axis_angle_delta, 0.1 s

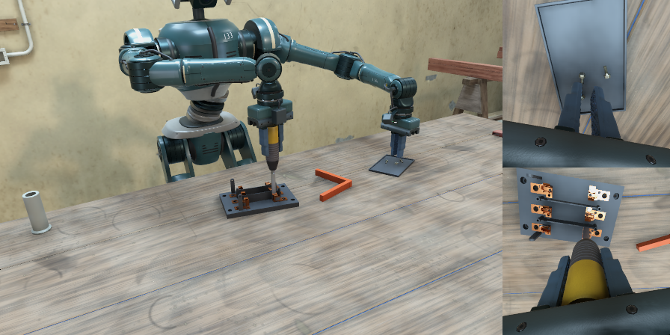R 509 5 164, 0 0 -100, -18 98 0, 35. L 480 472 41, 0 0 -100, -99 -10 0, 13. Base. Camera 1364 -434 529, -84 37 -40, 43 90 -6

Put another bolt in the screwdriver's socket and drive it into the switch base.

right position: 0.0 0.0 -0.4; rotation: -0.91 0.31 -0.26 0.1; gripper: 2.0
left position: 0.0 0.0 0.0
base: 0.0 0.0 0.0
